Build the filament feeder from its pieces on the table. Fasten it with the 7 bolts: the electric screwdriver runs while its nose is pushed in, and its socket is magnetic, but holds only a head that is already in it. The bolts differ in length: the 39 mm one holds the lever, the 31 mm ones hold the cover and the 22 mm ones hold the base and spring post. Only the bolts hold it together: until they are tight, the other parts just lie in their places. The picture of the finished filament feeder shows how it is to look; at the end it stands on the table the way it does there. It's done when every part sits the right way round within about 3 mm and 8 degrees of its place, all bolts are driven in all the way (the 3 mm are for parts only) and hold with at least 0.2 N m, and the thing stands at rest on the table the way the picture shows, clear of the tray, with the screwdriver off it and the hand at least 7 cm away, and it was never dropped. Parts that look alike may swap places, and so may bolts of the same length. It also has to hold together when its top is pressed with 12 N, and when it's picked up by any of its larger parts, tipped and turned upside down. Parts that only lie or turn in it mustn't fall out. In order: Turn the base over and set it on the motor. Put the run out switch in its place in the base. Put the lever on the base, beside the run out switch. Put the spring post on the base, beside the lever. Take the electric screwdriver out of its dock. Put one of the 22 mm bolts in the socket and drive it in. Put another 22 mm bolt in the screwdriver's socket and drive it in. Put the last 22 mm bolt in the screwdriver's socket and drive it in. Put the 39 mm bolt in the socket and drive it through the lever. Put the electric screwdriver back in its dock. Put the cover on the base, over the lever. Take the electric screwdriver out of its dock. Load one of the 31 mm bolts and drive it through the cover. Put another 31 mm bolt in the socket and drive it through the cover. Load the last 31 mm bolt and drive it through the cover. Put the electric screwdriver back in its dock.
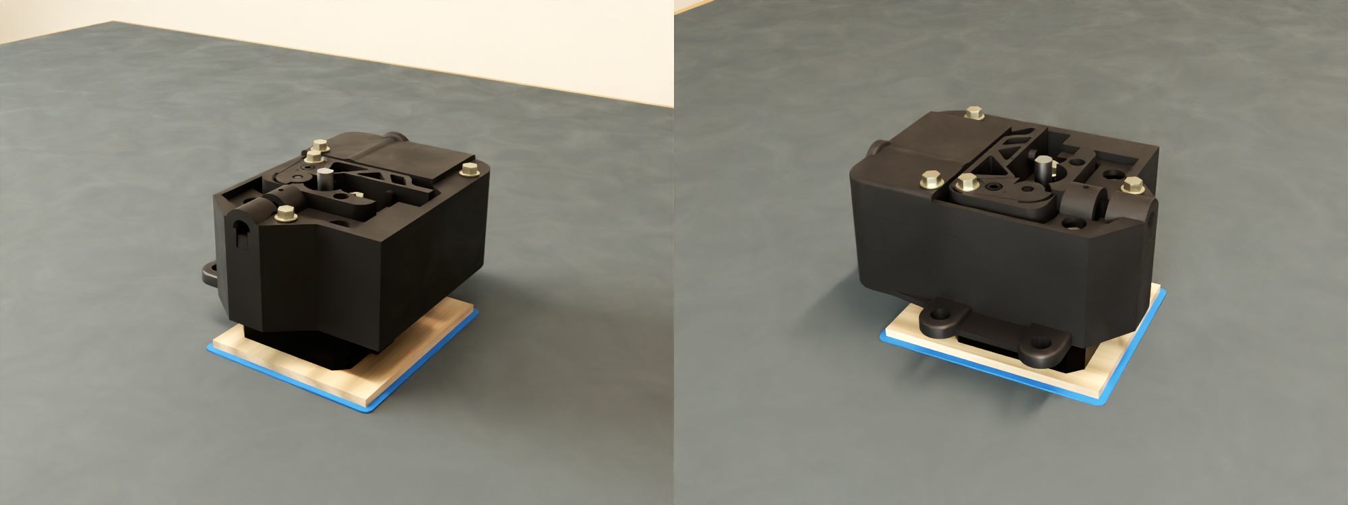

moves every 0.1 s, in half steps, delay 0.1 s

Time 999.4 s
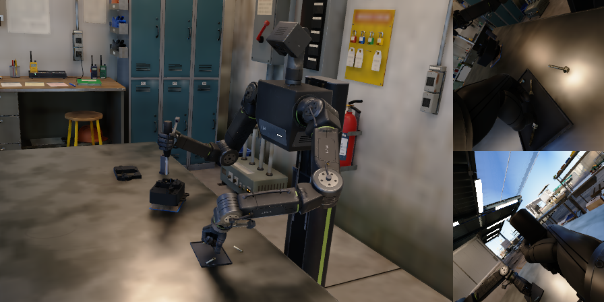C516 R461609640565493424424485436000t531554586i516529561m505527561r493523558l482523558e511643725 L504673554489599488524491403000t514470591i515451591m505463563r492466555l482467550e581613552

L504498502497548496500e454468489
L509498504498548495500e458468491
L514498507498548495500e462464491
L519496511498550495500e463458489
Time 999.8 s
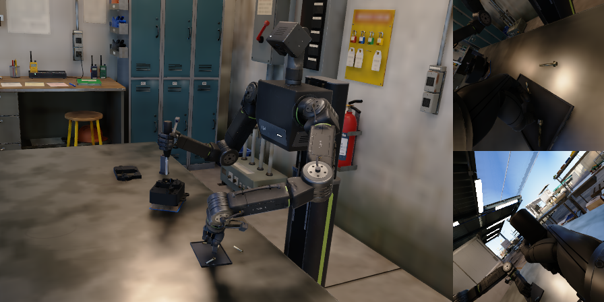C516 R461609640565493424424485436000t531554586i516529561m505527561r493523558l482523558e511643725 L504673554487599490496490401000t514470591i515451591m505463563r492466555l482467550e574607550

Rt497509495 L524496514501548494500e464452487
L530498517502548492500e466450488
L538498518503548490500e469450490
L543498521501548489500e473452491
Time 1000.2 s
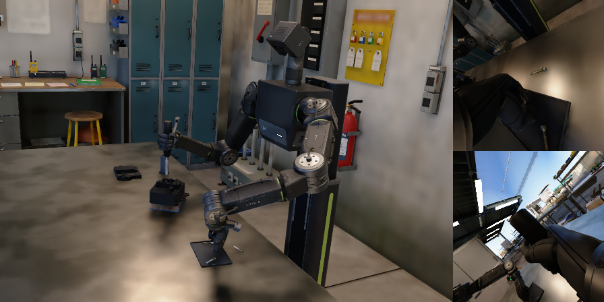C516 R461609640565493424424484436000t531554586i516529561m505527561r493523558l482523558e511642725 L507673556488599494467490406000t514470591i515451591m505463563r492466555l482467550e569599548

L549496524501548489500e477454493
L550496526503548488500e476456495
L550498526503548488500e475460497
L547498527503546488500e473464500
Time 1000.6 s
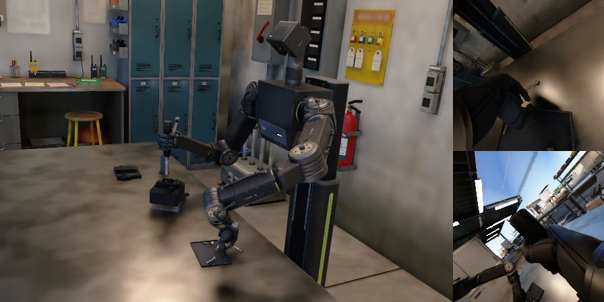C516 R461609640565493424424484436000t531554587i516529561m505527561r493523558l482523558e511642725 L515673560493600497442493419000t514470591i515451591m505463563r492466555l482467550e566591546

L546496524501544489500e475468501
L539496521503536490500
Rr499513483 L531498515502528492500e483484503
L517498511
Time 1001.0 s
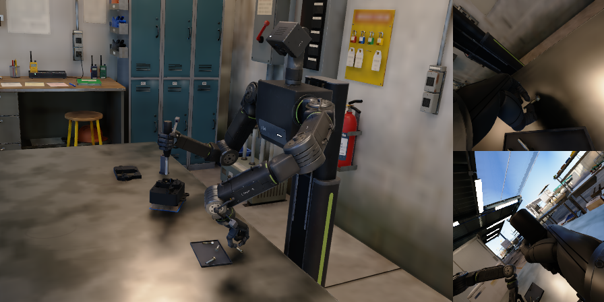C516 R461609640565493424424484436000t531554587i516529561m505527561r493523558l482523558e511642725 L522672563498600499423498436000t514470591i515451591m505463563r492466555l482467550e562586546

Rt498509494 L508498506
hold
hold
hold
hold
